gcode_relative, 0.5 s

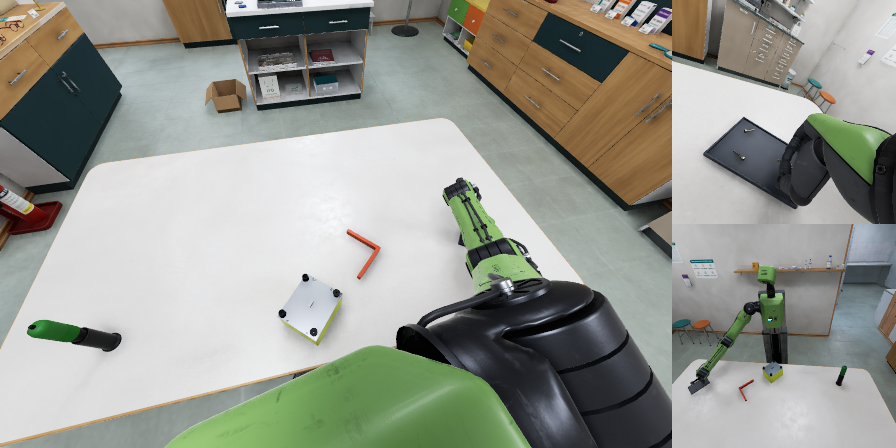R 350 -630 788, 2 -10 -99, -72 -69 6, 0, tips 18 41 105, 19 54 107, 6 44 67, -10 42 59. Base. Head -22 56. Camera 116 -27 1505, 52 -21 -83, -38 -93 0

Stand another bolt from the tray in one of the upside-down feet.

G91 G1 X0.5 Y-0.2 Z4.4 A-0.3 B0.5 C0.0 S0.1
M100 (middle) 0.1 -0.2 1.4
M100 (ring) 0.0 -0.5 1.6
